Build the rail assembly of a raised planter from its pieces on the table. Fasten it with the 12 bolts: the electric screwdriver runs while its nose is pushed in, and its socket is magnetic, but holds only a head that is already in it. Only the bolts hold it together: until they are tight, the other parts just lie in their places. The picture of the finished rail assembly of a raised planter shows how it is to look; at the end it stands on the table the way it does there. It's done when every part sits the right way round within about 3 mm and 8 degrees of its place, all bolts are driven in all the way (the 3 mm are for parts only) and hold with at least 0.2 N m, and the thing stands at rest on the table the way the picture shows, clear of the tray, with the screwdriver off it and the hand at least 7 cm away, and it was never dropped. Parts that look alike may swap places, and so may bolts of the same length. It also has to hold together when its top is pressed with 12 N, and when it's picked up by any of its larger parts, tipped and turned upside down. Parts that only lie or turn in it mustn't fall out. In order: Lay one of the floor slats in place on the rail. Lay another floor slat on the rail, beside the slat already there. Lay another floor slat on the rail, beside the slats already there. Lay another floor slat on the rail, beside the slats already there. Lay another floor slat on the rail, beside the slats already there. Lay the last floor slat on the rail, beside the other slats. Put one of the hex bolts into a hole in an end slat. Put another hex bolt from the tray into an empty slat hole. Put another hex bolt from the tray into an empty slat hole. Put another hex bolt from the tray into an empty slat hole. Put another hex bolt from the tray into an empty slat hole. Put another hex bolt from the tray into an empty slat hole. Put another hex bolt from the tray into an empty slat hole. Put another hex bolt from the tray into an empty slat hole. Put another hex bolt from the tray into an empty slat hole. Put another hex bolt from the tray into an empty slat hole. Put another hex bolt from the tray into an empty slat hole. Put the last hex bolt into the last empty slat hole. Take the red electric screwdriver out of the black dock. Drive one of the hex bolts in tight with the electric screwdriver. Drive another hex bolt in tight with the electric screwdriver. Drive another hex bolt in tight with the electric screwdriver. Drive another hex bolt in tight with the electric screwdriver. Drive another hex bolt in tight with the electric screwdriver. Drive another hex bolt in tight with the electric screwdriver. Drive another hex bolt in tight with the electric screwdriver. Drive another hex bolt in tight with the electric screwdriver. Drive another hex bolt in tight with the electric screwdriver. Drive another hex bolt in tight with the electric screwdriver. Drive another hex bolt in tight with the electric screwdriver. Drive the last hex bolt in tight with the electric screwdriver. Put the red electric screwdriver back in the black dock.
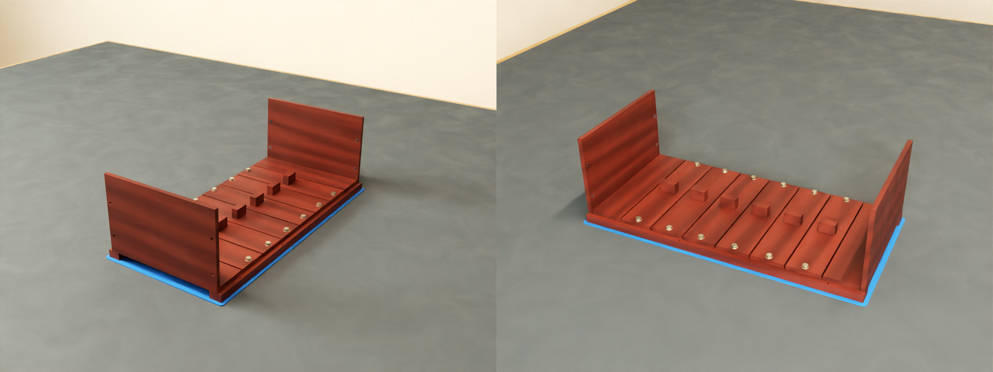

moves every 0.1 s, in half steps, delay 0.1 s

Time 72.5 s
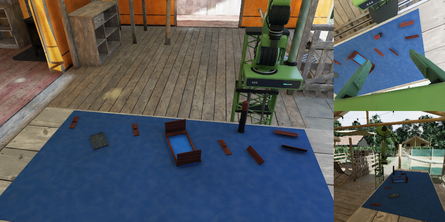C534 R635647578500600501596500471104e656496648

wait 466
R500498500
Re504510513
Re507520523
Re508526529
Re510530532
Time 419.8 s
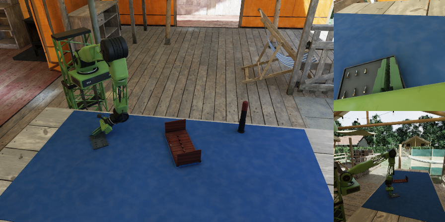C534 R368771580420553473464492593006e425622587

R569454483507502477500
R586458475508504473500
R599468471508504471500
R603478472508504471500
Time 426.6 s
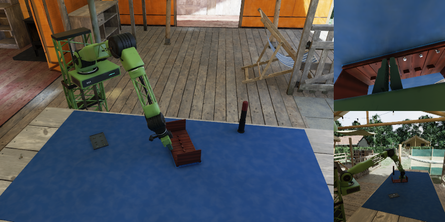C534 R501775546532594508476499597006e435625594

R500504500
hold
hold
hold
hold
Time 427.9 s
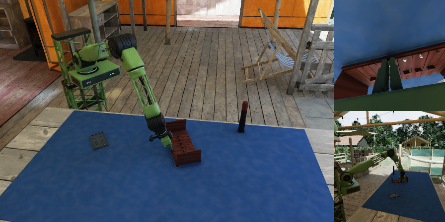C534 R501775546532594508476499597006e435625594

R500502500
hold
hold
hold
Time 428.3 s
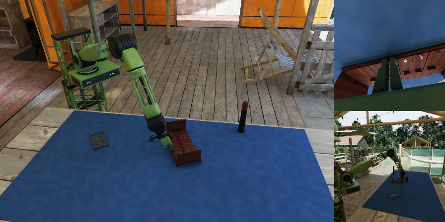C534 R501775546532594508476499597006e435625594

hold
hold
hold
hold
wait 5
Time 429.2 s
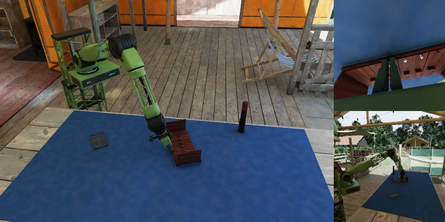C534 R501775546532594508476499597006e435625594

hold
hold
hold
hold
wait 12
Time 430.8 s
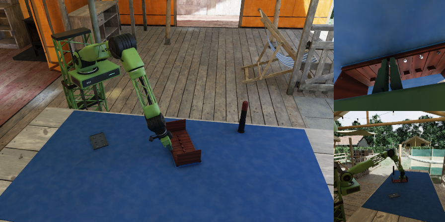C534 R501775546532594508476499597006e435625594

hold
hold
hold
hold
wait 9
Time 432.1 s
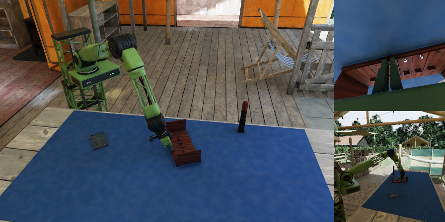C534 R501775546532594508476499597006e435625594

hold
hold
hold
hold
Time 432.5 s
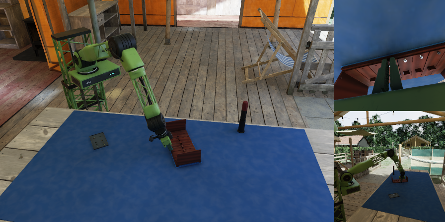C534 R501775546532594508476499597006e435625594

hold
hold
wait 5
R500500500500500500515
R500500500500500500505
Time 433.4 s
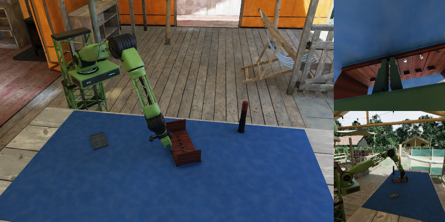C534 R501775546532594508476499597015e435625594

hold
hold
R498496500
R494486499497500504500
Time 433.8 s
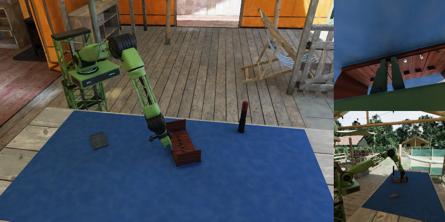C534 R500775546532595508476499597011e435625594

R482472502497498510500
R462462511496498518500
R437458516493496525513
R414460521492494531500
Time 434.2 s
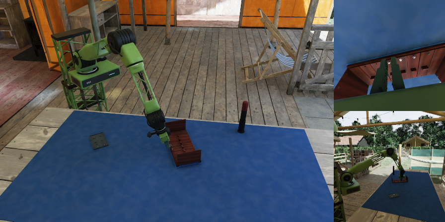C534 R492768548520598505475500597011e433616598

R398466523491494535500
R390472523489496537500
R390478525489496539500
R392482526489494539500
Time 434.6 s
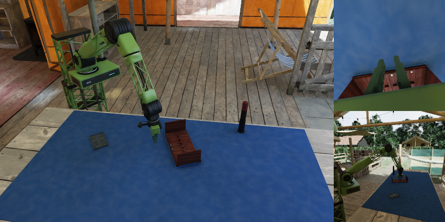C534 R470761553495600498471501596024e430604603

R392488526489494537500
R392490526489494537500
R390494525487496537500
R389498529487496537500
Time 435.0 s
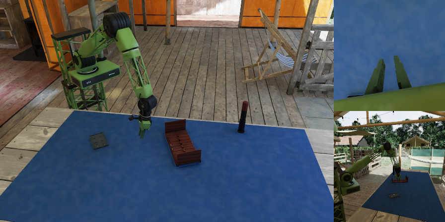C534 R444760559467593487467501594024e429599607

R389498529487494537500
R391500528487494537500
R394502526487496537500
R398504526485496534500
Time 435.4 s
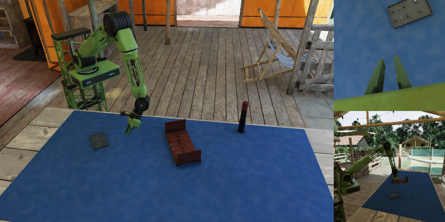C534 R423760565447582478463501593024e430599607

R398508526485494534500
R394514522485494534500
R397520516488496533500
R407526514488496531500
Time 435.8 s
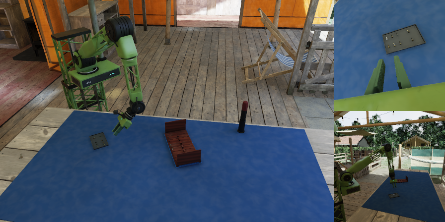C534 R401763569431565468459501591024e432607602

R421530514488496527500
R440534510491498521500
R459530507494498513500
R475524503495498509500
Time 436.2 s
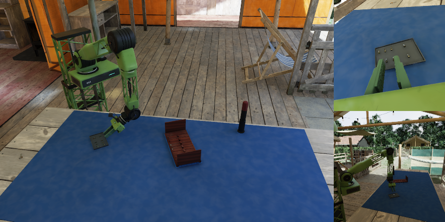C534 R388770571423551462456501590024e434621596

R488516502
R496508501
R498502502500500502500
hold
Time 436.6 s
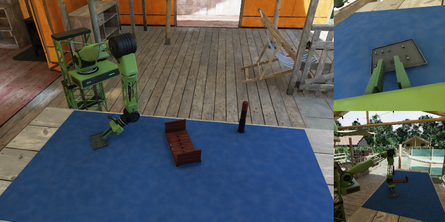C534 R386771572422549461456501590024e435625594

hold
hold
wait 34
R500500498500500500488
R493504495500502500500
